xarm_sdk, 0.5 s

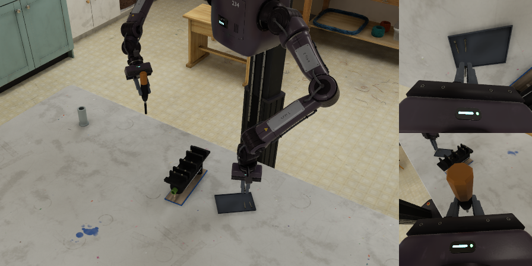R 407 -220 239, 20 74 -65, 97 -26 0, 28. L 332 352 50, -5 -4 -100, 70 -71 0, 6. Base. Camera 1302 1258 1332, -50 -62 -61, -78 62 1
right.set_servo_cartesian([406.5, -220.1, 238.8, 179.9, -49.8, 75.2])
right.set_gripper_position(214)
left.set_servo_cartesian([332.4, 352.3, 50.2, -179.8, 3.5, 44.6])
left.set_gripper_position(46)
base.move(0.0, 0.0, 0.0)

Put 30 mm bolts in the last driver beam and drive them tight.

right.set_servo_cartesian([406.4, -220.2, 239.4, 180.0, -49.8, 75.0])
right.set_gripper_position(3)
left.set_servo_cartesian([349.4, 291.0, 84.3, -205.6, -2.7, 13.1])
left.set_gripper_position(27)
base.move(0.0, 0.1, 0.0)
